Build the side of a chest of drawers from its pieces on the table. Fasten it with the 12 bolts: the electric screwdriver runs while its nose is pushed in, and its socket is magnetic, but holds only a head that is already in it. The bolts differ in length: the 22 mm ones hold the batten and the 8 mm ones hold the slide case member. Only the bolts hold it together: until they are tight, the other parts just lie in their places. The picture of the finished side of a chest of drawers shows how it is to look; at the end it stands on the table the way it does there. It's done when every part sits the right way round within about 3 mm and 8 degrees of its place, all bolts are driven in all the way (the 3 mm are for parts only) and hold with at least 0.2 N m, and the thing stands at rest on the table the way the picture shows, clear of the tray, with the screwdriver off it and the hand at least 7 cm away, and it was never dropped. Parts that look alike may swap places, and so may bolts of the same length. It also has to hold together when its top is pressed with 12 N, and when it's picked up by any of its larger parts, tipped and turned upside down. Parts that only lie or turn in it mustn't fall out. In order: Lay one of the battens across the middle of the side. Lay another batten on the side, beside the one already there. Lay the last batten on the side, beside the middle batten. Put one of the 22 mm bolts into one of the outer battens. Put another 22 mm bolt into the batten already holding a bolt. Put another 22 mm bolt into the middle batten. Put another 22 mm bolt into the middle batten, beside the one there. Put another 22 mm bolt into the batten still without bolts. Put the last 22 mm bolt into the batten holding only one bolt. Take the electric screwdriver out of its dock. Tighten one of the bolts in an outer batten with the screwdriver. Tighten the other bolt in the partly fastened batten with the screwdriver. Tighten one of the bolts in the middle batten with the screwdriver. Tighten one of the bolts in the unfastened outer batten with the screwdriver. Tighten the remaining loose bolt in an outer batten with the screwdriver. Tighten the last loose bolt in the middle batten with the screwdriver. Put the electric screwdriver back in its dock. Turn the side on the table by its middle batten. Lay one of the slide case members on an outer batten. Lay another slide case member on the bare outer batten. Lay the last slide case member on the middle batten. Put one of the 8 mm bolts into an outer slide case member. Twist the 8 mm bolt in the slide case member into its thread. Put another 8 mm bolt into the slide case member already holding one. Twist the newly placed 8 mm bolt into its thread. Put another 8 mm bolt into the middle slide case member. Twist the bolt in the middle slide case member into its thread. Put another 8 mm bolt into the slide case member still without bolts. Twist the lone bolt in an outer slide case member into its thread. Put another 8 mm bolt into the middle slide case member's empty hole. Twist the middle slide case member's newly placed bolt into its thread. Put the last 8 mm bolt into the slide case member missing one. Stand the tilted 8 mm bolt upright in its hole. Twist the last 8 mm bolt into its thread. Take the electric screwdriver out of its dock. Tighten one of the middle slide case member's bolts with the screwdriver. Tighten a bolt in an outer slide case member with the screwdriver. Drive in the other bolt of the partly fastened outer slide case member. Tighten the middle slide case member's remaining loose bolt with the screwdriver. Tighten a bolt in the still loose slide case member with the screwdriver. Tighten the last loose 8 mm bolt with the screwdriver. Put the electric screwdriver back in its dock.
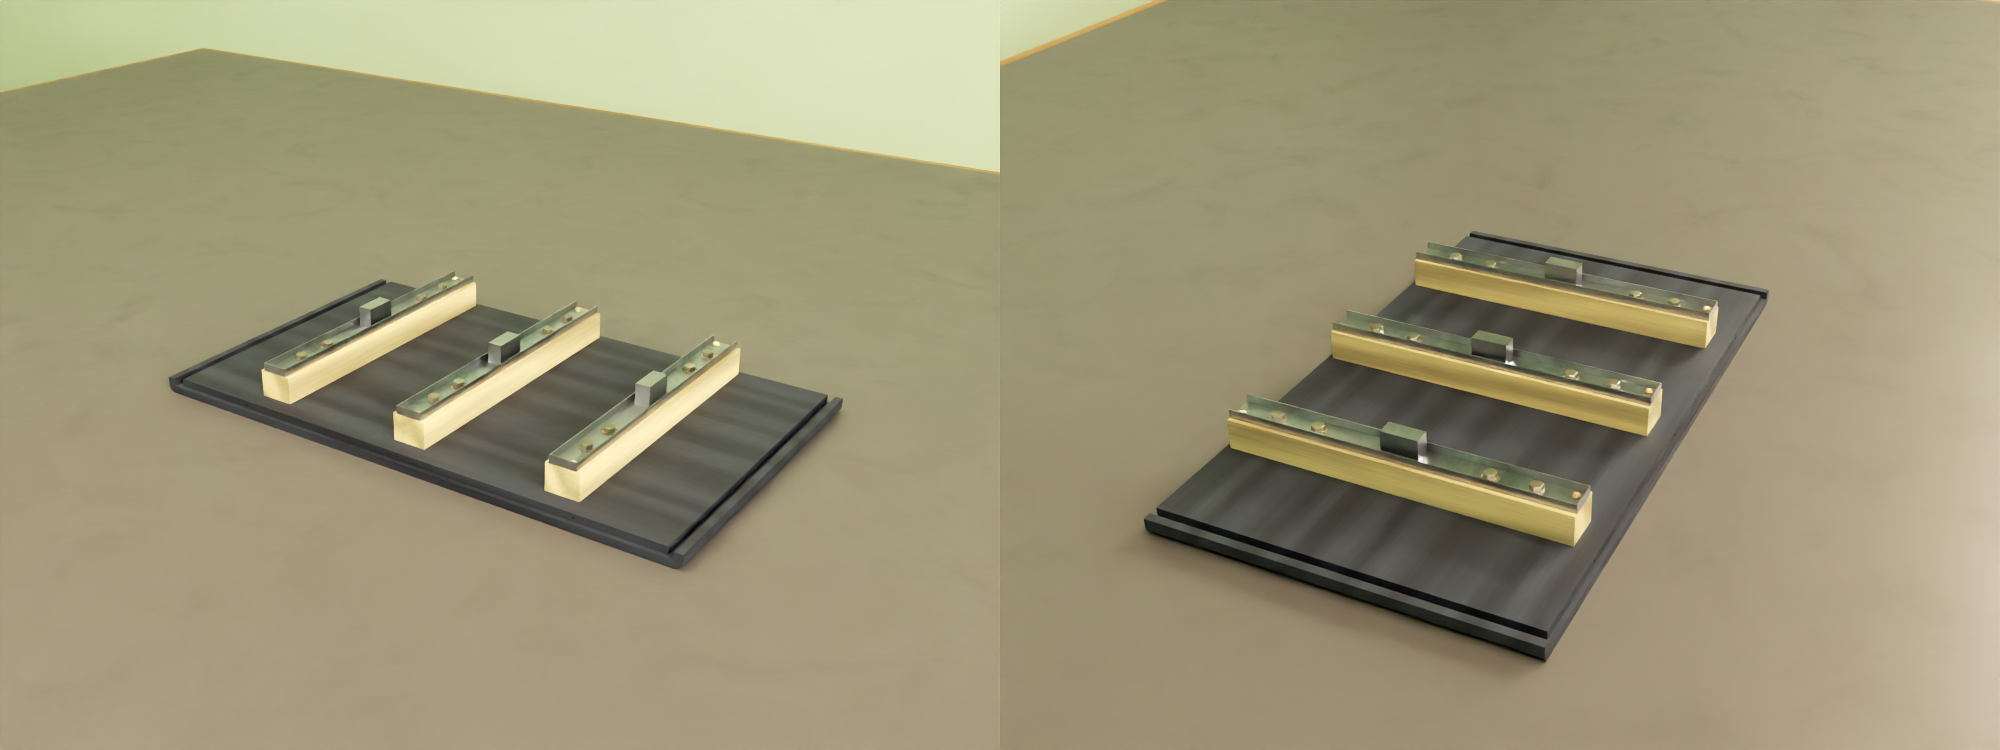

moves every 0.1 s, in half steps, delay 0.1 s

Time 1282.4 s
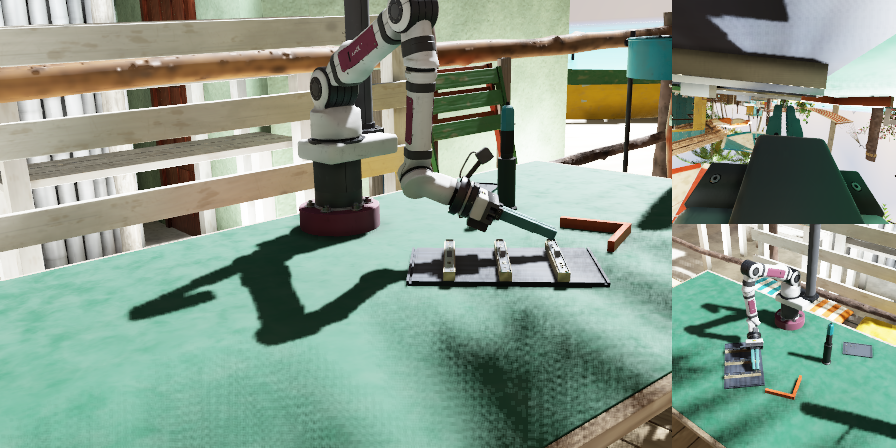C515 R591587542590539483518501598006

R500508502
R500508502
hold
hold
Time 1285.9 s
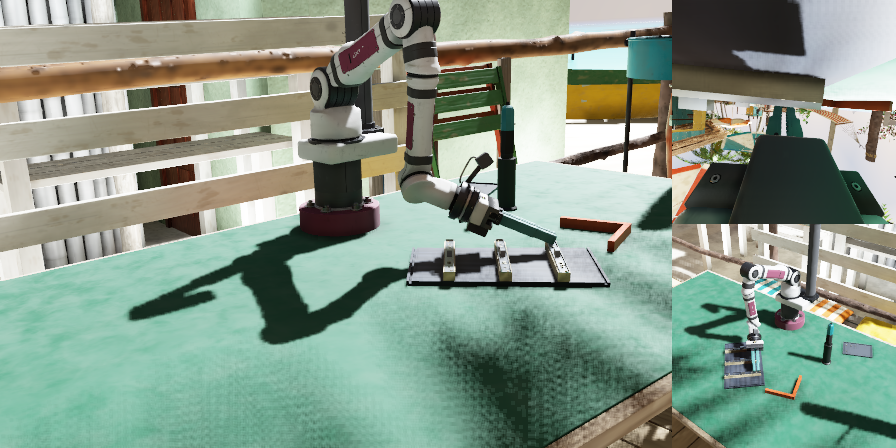C515 R591590543590539484518501598006

hold
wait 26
R500502500500500500514
R500502500500500500504
hold
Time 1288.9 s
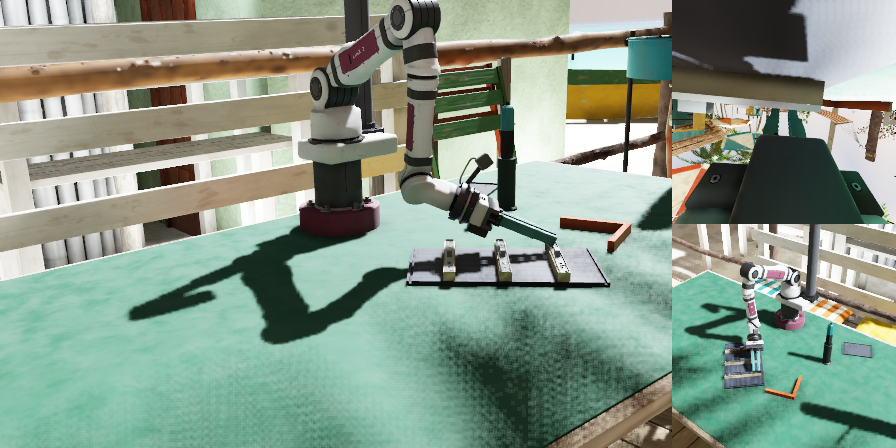C515 R592590543591539484517501599016

hold
hold
hold
hold
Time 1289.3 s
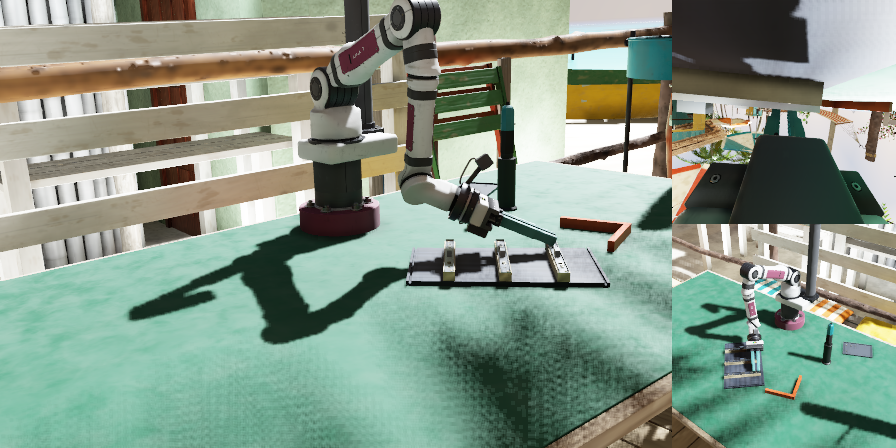C515 R591590543591539484517501598010

hold
hold
hold
hold
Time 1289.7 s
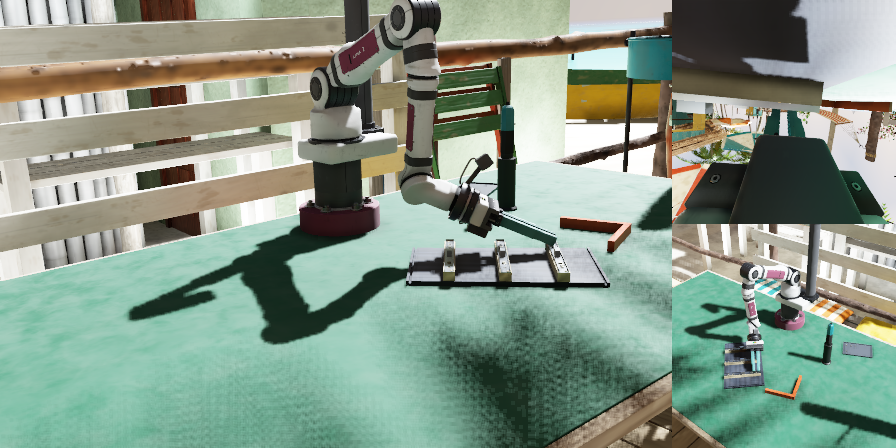C515 R591590543591539484517501598010

hold
hold
hold
hold
